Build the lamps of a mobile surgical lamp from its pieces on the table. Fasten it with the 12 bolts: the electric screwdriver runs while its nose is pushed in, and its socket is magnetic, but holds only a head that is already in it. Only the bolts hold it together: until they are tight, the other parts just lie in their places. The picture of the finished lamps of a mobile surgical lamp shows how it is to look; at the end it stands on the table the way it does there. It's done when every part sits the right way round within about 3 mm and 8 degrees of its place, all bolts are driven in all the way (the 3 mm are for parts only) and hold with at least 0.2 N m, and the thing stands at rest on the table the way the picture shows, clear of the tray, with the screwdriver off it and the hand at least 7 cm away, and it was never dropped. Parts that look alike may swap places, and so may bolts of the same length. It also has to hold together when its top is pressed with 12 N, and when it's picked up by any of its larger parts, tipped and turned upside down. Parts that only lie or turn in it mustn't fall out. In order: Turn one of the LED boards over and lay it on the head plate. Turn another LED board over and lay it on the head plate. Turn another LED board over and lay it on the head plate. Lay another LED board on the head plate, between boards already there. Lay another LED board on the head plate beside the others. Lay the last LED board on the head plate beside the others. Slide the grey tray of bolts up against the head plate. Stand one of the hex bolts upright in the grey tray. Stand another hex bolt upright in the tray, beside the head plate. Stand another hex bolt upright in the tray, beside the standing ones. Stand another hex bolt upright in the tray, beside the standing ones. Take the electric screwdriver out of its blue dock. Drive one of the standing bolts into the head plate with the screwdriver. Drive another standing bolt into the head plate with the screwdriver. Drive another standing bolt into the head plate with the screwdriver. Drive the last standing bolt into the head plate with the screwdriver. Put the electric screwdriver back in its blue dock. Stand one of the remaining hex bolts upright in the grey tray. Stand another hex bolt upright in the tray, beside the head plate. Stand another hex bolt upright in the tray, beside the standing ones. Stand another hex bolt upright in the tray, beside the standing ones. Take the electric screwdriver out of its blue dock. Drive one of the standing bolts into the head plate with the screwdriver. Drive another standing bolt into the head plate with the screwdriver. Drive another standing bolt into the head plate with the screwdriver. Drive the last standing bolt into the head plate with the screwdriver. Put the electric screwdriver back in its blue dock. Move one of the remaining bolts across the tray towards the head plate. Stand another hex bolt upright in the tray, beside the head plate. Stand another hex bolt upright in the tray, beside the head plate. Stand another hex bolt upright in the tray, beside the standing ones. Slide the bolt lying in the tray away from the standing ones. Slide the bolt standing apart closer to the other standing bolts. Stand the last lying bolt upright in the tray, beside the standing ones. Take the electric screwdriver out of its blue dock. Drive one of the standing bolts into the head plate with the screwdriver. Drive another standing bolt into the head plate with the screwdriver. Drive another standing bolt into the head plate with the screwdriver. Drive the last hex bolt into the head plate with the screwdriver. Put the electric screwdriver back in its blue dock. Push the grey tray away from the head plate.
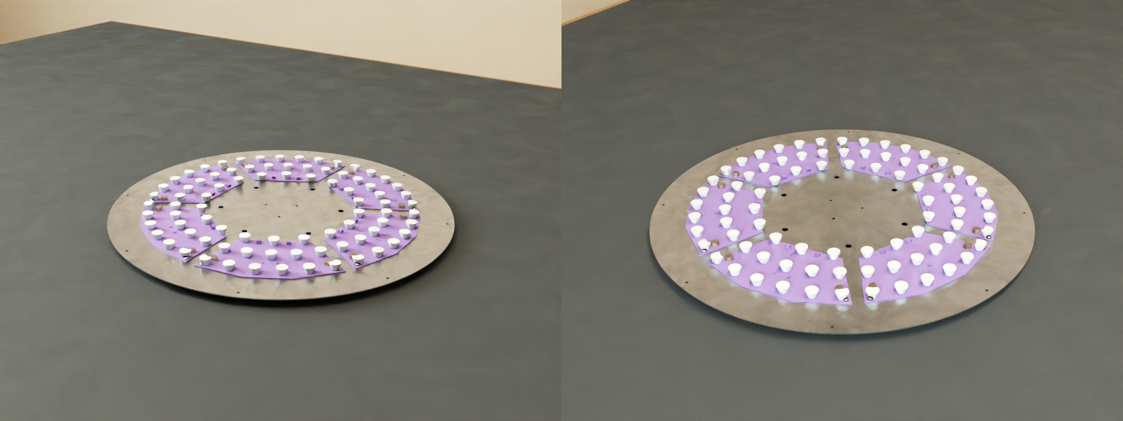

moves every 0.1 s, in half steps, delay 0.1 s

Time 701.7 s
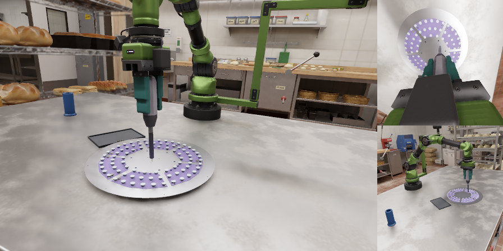C518 R480529365504600496452499413030e496460442

R537506436502484506500
R522514459501492502500
R506516478500496500500
R502508491500498500500
